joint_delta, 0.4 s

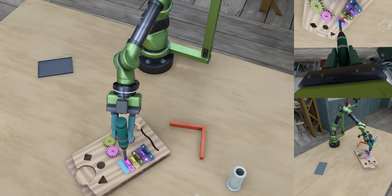R joints -54 23 -52 104 -126 -38 150, 502 117 193, 53 17 -83, -30 95 0, 37. Camera 936 397 993, -57 -26 -78, -42 91 0

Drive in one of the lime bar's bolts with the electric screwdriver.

R498500498500498500502463
